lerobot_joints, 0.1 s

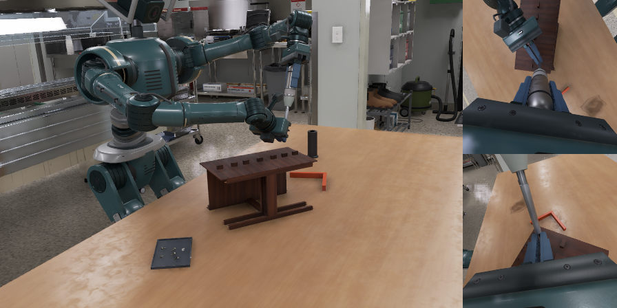R joints 75 27 -84 74 -56 50 -62, 547 25 205, 1 82 -58, 100 -1 0, 4. L joints 104 31 -88 72 -64 86 -91, 548 104 359, 0 -39 -92, -72 64 -27, 34. Torso joints 405. Base. Camera 1140 -1267 595, -49 82 -29, 86 50 -5
{"right_j1.pos": 75.4, "right_j2.pos": 26.7, "right_j3.pos": -84.0, "right_j4.pos": 74.0, "right_j5.pos": -56.2, "right_j6.pos": 50.0, "right_j7.pos": -61.6, "right_grip.pos": 4, "left_j1.pos": 103.7, "left_j2.pos": 30.7, "left_j3.pos": -88.3, "left_j4.pos": 72.3, "left_j5.pos": -64.1, "left_j6.pos": 85.9, "left_j7.pos": -90.6, "left_grip.pos": 31, "t1.pos": 405.4, "forward.pos": 0.0, "left.pos": 0.0, "turn_left.pos": 0.0}

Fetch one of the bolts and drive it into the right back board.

{"right_j1.pos": 75.4, "right_j2.pos": 26.7, "right_j3.pos": -84.0, "right_j4.pos": 74.0, "right_j5.pos": -56.2, "right_j6.pos": 50.0, "right_j7.pos": -61.6, "right_grip.pos": 15, "left_j1.pos": 103.7, "left_j2.pos": 30.7, "left_j3.pos": -88.3, "left_j4.pos": 72.4, "left_j5.pos": -64.2, "left_j6.pos": 85.9, "left_j7.pos": -90.5, "left_grip.pos": 0, "t1.pos": 405.6, "forward.pos": 0.0, "left.pos": 0.2, "turn_left.pos": 0.0}
